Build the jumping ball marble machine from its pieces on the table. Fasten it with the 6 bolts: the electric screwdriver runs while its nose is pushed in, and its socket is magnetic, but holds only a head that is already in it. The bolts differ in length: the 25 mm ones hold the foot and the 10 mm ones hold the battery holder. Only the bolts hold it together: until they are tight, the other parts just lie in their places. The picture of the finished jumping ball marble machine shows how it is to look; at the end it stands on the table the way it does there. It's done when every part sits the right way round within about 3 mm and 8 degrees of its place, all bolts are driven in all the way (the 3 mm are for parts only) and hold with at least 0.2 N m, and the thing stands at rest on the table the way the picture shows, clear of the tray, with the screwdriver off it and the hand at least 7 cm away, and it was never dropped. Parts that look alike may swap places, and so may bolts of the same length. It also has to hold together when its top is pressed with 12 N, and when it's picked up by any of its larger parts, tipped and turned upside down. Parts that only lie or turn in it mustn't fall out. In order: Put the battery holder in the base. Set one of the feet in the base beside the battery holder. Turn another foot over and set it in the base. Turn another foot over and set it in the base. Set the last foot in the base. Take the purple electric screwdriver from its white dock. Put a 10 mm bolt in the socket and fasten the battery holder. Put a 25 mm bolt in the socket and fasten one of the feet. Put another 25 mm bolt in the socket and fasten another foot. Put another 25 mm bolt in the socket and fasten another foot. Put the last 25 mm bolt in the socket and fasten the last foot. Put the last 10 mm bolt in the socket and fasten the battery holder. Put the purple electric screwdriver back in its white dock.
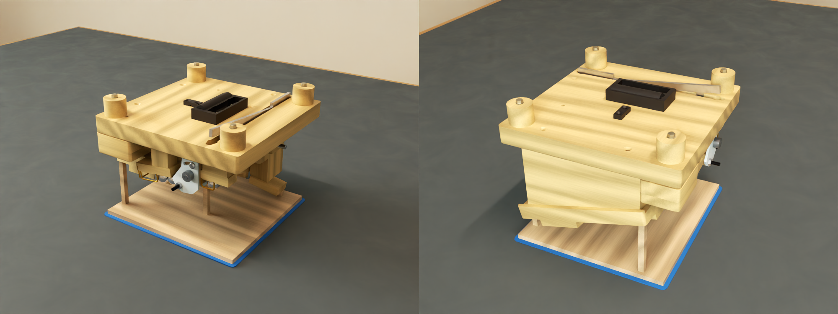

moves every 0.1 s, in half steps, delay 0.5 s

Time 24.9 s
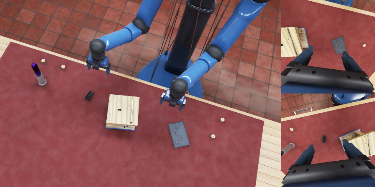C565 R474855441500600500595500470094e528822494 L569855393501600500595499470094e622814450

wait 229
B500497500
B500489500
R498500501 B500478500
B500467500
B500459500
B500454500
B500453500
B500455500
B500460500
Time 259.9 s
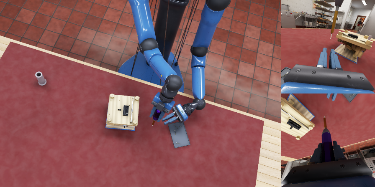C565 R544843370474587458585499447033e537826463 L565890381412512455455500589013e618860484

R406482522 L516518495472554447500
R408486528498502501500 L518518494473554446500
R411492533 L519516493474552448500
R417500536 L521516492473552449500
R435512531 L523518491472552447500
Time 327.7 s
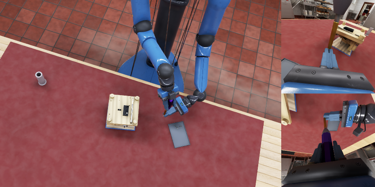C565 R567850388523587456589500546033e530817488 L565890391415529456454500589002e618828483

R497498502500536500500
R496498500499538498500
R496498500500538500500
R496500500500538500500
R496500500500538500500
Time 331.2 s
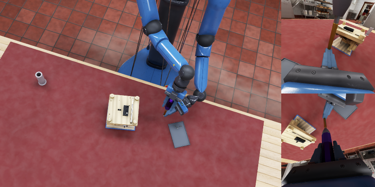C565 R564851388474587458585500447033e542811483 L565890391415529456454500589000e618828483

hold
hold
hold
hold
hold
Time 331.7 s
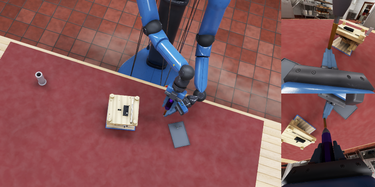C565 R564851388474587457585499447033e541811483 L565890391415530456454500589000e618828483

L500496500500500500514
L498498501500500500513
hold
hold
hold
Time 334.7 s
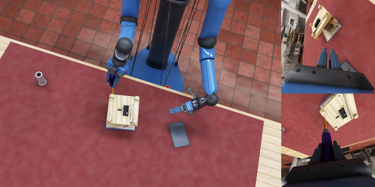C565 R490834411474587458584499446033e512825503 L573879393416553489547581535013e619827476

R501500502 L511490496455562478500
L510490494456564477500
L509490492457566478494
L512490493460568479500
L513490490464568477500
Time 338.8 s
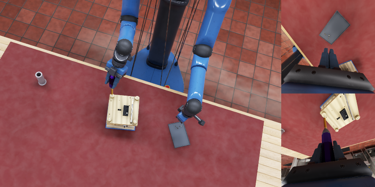C565 R490837411474587458584499446033e512826505 L586878382495600508425501434006e608818456

R499498503
R501502506
R503504505
R502504503
hold
R501500502
R501500502
R501502502
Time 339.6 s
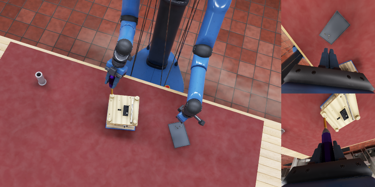C565 R490838412474587458584499446033e513826506 L586878382495600508425501434006e608818456

R500502500
R500504500
R499506503
R499508503
R500508500
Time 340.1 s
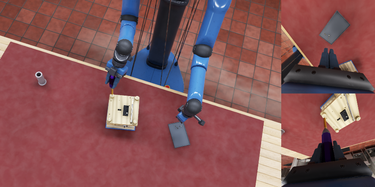C565 R490839412474587458584499446033e513826506 L586878382495600508425501434006e608818456

R501508502
R501508502
R501506502
R501504502
hold
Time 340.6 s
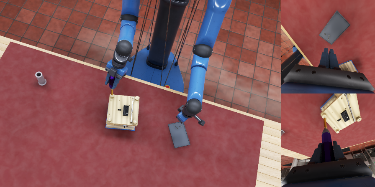C565 R490841412474587458584499446033e513826507 L586878382495600508425501434006e608818456

R500504500
R500498500
hold
hold
hold
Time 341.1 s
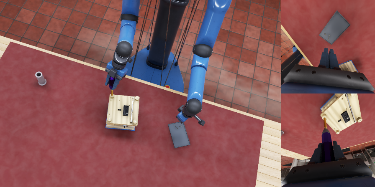C565 R490843412474587458584499446033e513827508 L586878382495600508425501434006e608818456

hold
hold
hold
hold
hold
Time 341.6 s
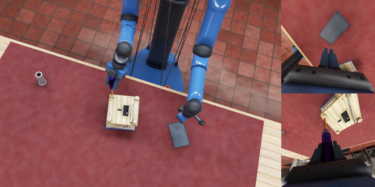C565 R490843412474587458584499446033e513827508 L586879382495600508425501434006e608818456

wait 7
R500500500
R500504500
R499506498
R500508500
R500508500
hold
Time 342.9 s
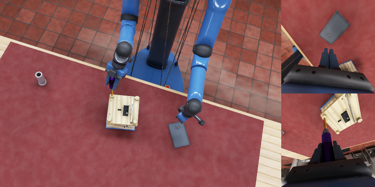C565 R490843412474587458584499446033e513827508 L586878382495600508425501434006e608818456

R497508499
R499510498
hold
hold
R500508500
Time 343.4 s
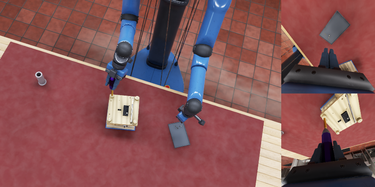C565 R490843412474587458584499446033e513827508 L587878383495600508425501434006e608818456

R500510500
hold
hold
R497510499
hold
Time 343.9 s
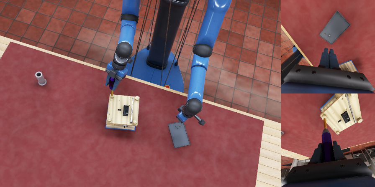C565 R490844412474587458584499446033e513827508 L587878383495600508425501434006e608818456

hold
hold
hold
hold
R500508500
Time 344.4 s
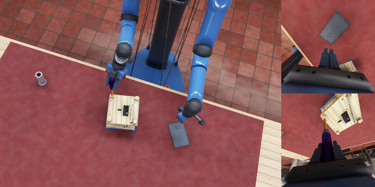C565 R490844412474587458584499446033e513827508 L587878383495600508425501434006e608818456

hold
R500510500
hold
hold
R498510501
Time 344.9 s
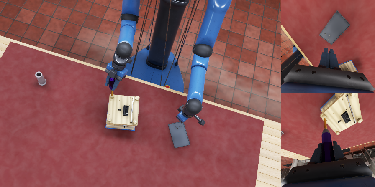C565 R490844412474587458584499446033e513827508 L587878383495600508425501434006e608818456

hold
R500510500
hold
R500510500
hold
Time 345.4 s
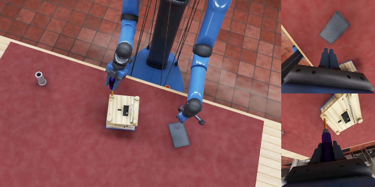C565 R490844412474587458584499446033e513827508 L587878383495600508425501434006e608818456

hold
hold
R498512501
hold
R500510500500500500500
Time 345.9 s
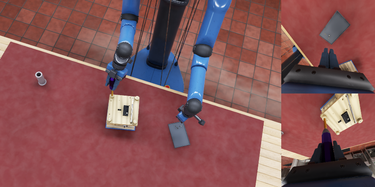C565 R490845412474587458584499446033e513827509 L587878383495600508425501434006e608818456

hold
hold
hold
hold
R500510500
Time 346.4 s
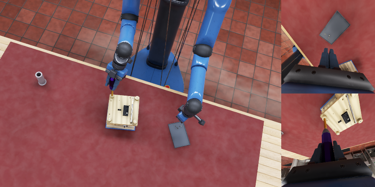C565 R490845412474587458584499446033e513827509 L587878383495600508425501434006e608818456

hold
hold
R498510501
hold
R500512500
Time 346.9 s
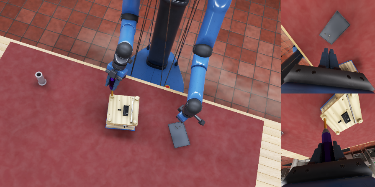C565 R490845412473587458584499446033e513827509 L587878383495600508425501434006e608818456

R500510500
hold
hold
hold
R500512500
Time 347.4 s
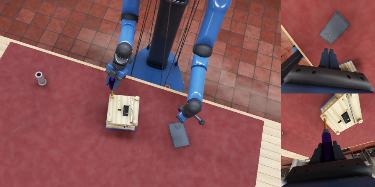C565 R490845412474587458584499446033e513827509 L587878383495600508425501434006e608818456

hold
R500510500
hold
hold
hold
